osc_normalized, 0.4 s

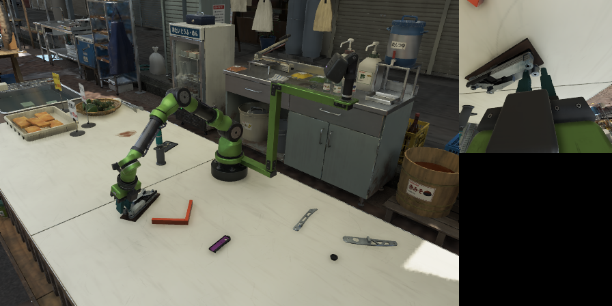R 516 -29 42, 5 -34 -94, 99 14 0, 23. Camera 954 982 785, -62 -64 -45, -72 69 1

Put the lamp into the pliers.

[-0.029, 0.062, 0.184, 0.012, 0.005, -0.069, 0.51]
